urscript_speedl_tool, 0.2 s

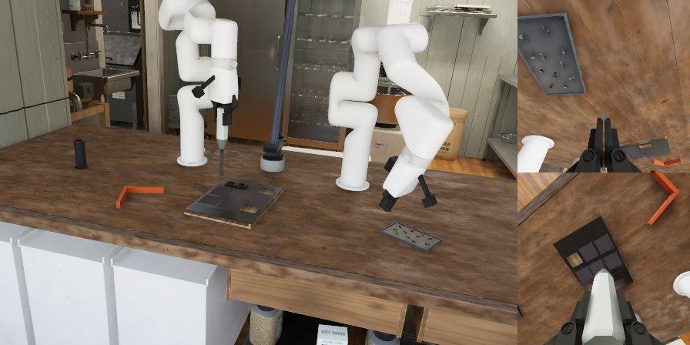R -95 312 1331, 0 100 0, -66 0 75, 34. L 386 479 1109, -24 93 26, -76 -1 -65, 2. Camera 604, 2 35 94, 100 -5 0

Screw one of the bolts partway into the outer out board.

speedl(in_tool([0.000, 0.000, 0.000, 0.00, 0.00, 0.00]), a=5) # right
rq_move(255) # right
speedl(in_tool([-0.107, 0.110, -0.016, 0.50, 0.09, 1.37]), a=5) # left
rq_move(255) # left
